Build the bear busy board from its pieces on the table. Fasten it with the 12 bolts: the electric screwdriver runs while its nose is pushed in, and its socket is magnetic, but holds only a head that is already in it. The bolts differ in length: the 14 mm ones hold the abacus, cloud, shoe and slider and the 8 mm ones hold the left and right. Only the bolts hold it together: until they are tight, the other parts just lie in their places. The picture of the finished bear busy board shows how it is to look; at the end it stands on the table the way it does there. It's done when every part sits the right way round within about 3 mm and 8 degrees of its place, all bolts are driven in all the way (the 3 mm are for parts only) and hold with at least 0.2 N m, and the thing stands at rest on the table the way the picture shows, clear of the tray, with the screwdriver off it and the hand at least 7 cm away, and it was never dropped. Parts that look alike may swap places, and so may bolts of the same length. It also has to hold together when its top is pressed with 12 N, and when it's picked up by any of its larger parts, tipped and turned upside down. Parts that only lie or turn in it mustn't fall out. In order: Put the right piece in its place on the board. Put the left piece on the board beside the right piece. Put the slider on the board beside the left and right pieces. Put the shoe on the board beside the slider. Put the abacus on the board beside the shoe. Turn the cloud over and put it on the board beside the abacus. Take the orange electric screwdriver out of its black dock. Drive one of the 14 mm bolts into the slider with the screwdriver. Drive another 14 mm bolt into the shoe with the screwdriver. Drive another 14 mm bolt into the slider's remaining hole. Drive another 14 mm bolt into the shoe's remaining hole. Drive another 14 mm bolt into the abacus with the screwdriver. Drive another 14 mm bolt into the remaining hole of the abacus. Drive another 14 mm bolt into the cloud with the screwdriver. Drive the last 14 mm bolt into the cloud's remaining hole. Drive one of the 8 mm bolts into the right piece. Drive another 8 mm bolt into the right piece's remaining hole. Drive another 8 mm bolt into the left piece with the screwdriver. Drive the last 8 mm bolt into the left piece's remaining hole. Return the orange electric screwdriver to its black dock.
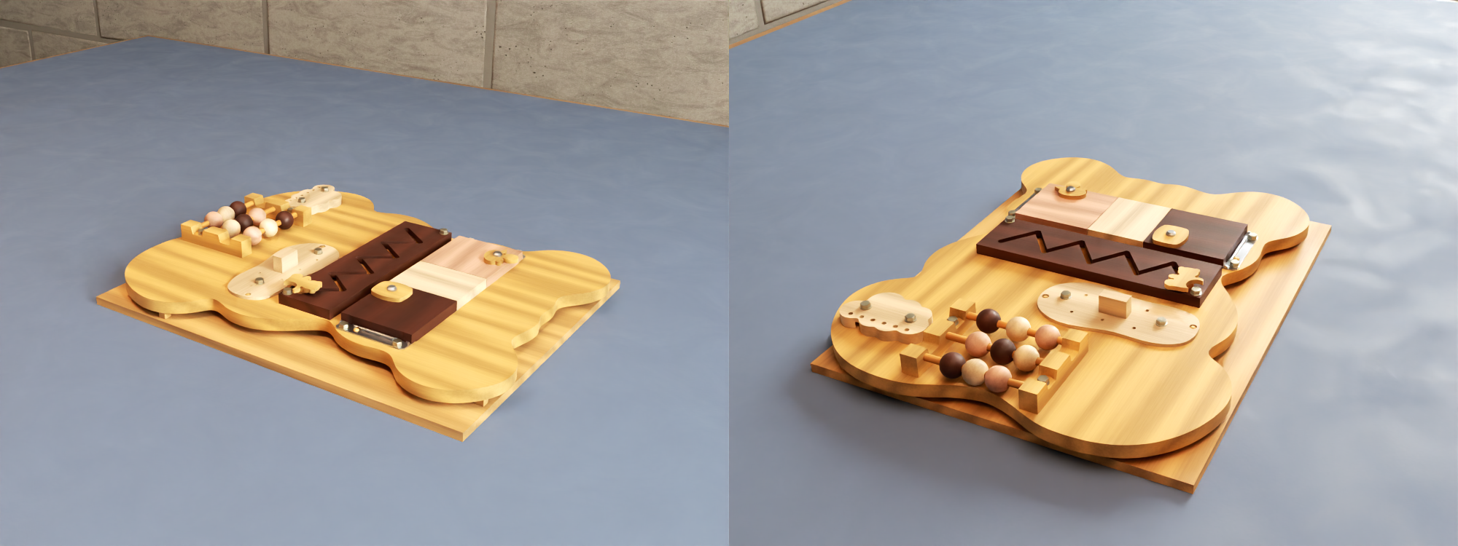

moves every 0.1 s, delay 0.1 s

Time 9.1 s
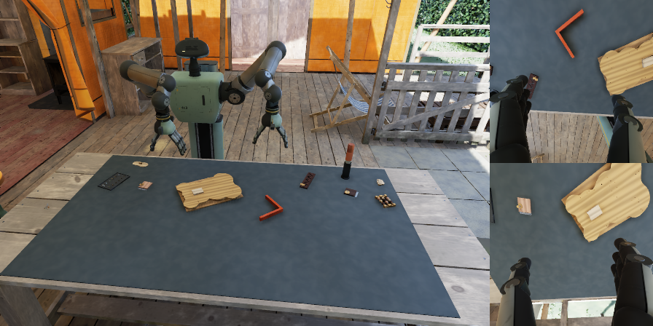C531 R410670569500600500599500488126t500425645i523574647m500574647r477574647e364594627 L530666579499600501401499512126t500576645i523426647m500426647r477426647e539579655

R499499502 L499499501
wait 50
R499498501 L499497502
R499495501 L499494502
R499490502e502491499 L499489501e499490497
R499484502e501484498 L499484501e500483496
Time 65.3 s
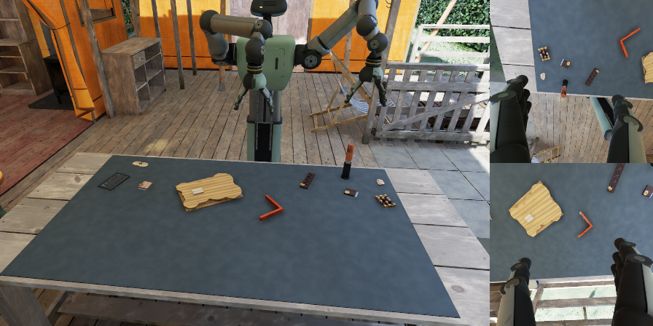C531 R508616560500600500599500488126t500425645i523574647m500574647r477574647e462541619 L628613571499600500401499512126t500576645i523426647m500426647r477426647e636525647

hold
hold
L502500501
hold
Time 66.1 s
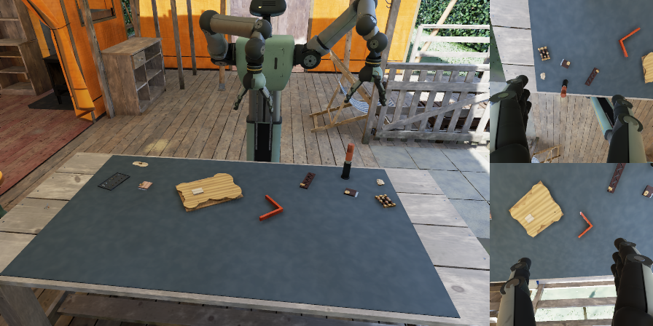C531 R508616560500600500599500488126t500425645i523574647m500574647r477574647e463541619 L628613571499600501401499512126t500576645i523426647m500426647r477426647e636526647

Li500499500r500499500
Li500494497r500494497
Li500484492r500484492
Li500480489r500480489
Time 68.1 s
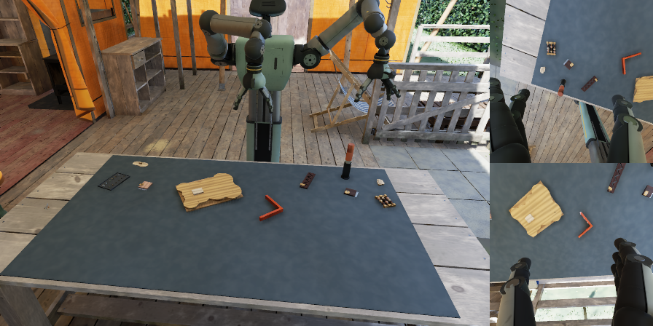C531 R509616560500600500599500488126t500425645i523574647m500574647r477574647e463541619 L641611575499600495403498474126t500576645i523398629m500426647r477398629e642528655

L526499515497474501500e512505516
L528502517497472502500
L529504518497470503500e513510518
L528507520498468504500
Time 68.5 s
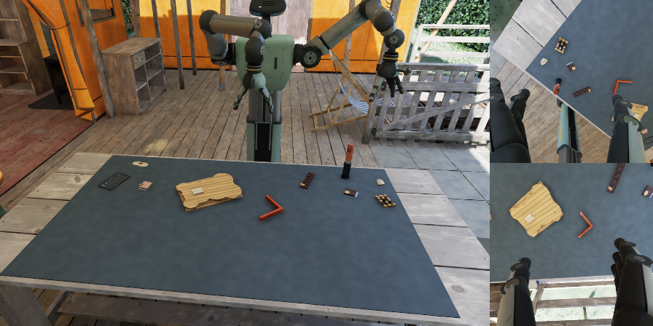C531 R509616560500600500599500488126t500425645i523574647m500574647r477574647e463541619 L653613581498599490423492436126t500576645i523398629m500426647r477398629e649531665

L526509521498466505500e514514518
L524514521499465506500
L522517521500464507500e516519517
L519520521500463507500
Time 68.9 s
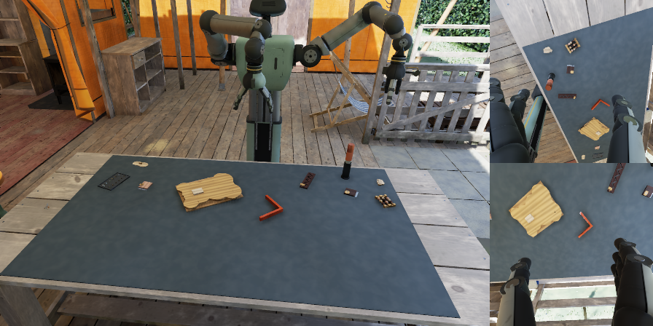C531 R509616560500600500599500488126t500425645i523574647m500574647r477574647e463541619 L665619590494599487468486406126t500576645i523398629m500426647r477398629e657539674

L515524520501463508500
L511527519502463509500
L507529517503463509500
L502531514504464509500e514529507
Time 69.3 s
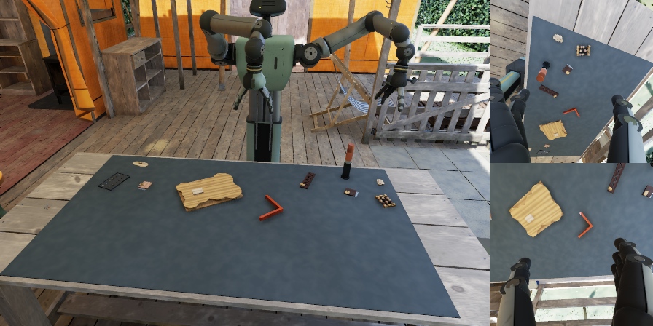C531 R509616560500600500599500488126t500425645i523574647m500574647r477574647e463541619 L671631597489598485526488404126t500576645i523398629m500426647r477398629e663551682

L498533511505464510500e514532504
L493533508506465510500e512533501
L489534506507466509500e511533498
L485532503508467509500e510532494
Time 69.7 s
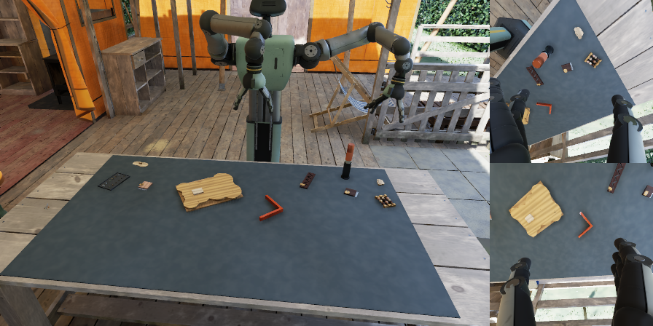C531 R509616560500600500599500488126t500425645i523574647m500574647r477574647e463542619 L668646601482597486573504432126t500576645i523398629m500426647r477398629e669565684

L482530499508468509500e509531491
L479529497509469507500e507531488
L477526495509471506500e505528485
L476524494509472505500e504526483
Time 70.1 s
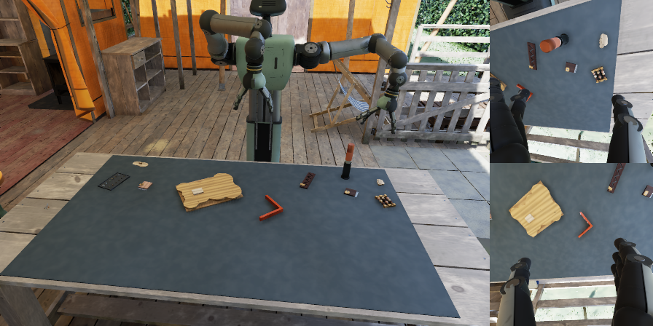C531 R509616560500600500599500488126t500425645i523574647m500574647r477574647e463541619 L660660599477597490594520474126t500576645i523398629m500426647r477398629e672578680

L476520492509473504500e502523480
L476518490509474503500
L476515490509475502500e500518477
L478511490508477500500
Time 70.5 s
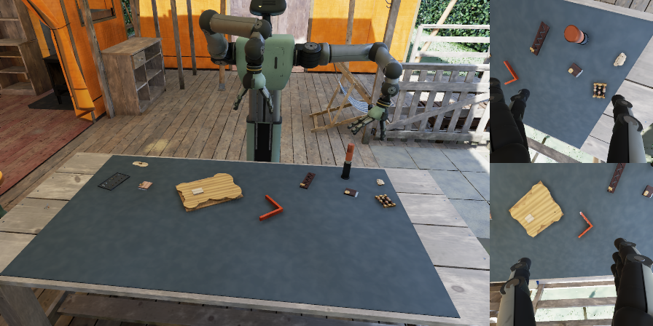C531 R508616560500600500599500488126t500425645i523574647m500574647r477574647e462541619 L650668595476597494595525516126t500576645i523398629m500426647r477398629e672586672

L479507490508478499500
L482506490507479498500
L484504490506480497500
L485502490505481497500
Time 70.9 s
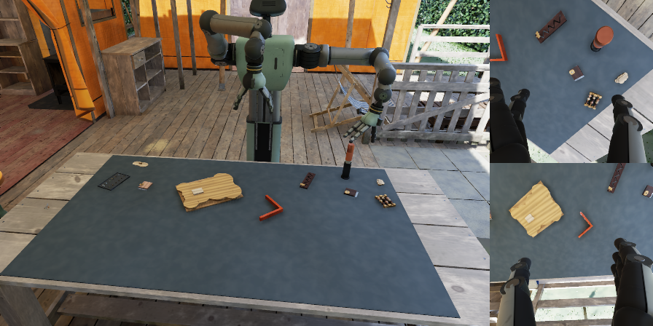C531 R509616560500600500599500488126t500425645i523574647m500574647r477574647e463541619 L642672590480598498586519548126t500576645i523398629m500426647r477398629e671589662

L488500490504483496500
L490498491503484496500e496499481
Re504501499 L492497492502484496500
L493497493501485495500e496495484
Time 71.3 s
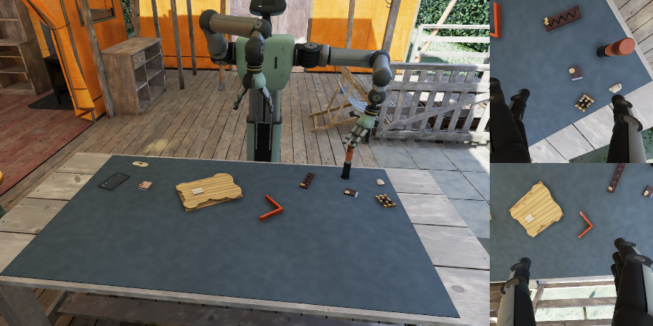C531 R509616560500600500599500488126t500425645i523574647m500574647r477574647e462541619 L638671585486599498571511570126t500576645i523398629m500426647r477398629e670590655

Re505503500 L495496494501487495500
L496494493500489496500e496491486
Re505505500 L497497496501490496500
L498494494500491496500e496491489
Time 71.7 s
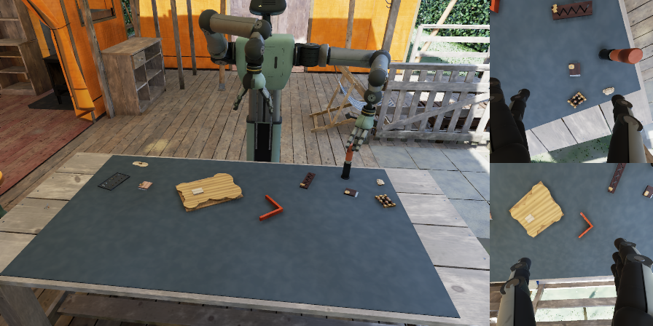C531 R509616560500600500599500488126t500425645i523574647m500574647r477574647e462540619 L636670582493600497558506582126t500576645i523398629m500426647r477398629e668588650

Re505505500 L499497498500492497500
L498495497499494498500e497492493
Re505504500 L499498500500496498500
Le498494494
